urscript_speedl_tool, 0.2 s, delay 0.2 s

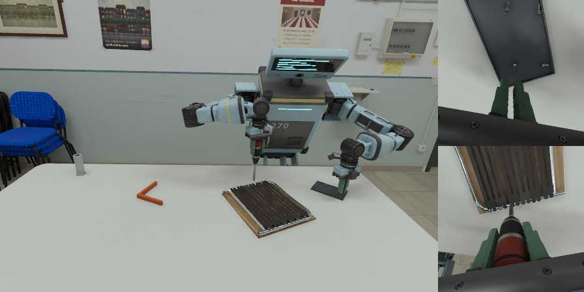R 183 459 1054, 0 100 0, -91 0 -41, 37. L 576 613 987, 0 100 0, 94 0 34, 9. Base. Camera 654, 1 38 92, 100 -2 0

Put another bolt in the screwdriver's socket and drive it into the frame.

speedl(in_tool([0.000, 0.000, 0.000, 0.00, 0.00, 0.00]), a=5) # right
rq_move(193) # right
speedl(in_tool([0.012, -0.001, 0.023, 0.00, 0.00, -0.02]), a=5) # left
rq_move(233) # left
set_base([0.000, 0.000, 0.00])
